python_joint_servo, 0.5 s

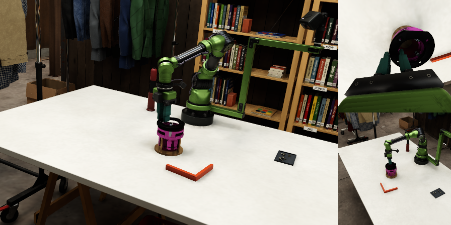R joints -47 40 -67 100 14 85 -35, 409 3 131, -6 2 -100, 35 94 0, 26. Camera 1676 620 633, -86 -40 -32, -45 89 9
arm.servo_j([-0.823, 0.702, -1.165, 1.738, 0.252, 1.480, -0.611])
arm.gripper.move(0.026)

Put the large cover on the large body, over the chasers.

arm.servo_j([-0.824, 0.703, -1.163, 1.745, 0.262, 1.471, -0.609])
arm.gripper.move(0.000)
